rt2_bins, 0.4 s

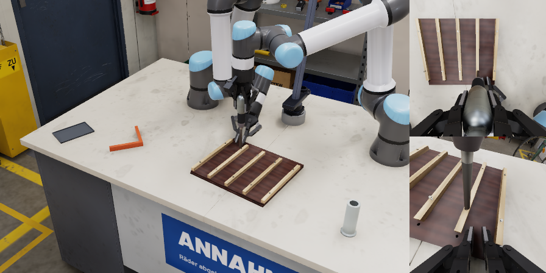R 292 -96 39, 69 1 -72, 16 -98 14, 14. L 348 -65 223, 0 0 -100, -10 -99 1, 35. Camera 1658 631 1026, -71 -46 -54, -54 84 -2

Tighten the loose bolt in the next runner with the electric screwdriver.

0 128 128 128 128 128 128 212 128 128 127 128 128 128 179
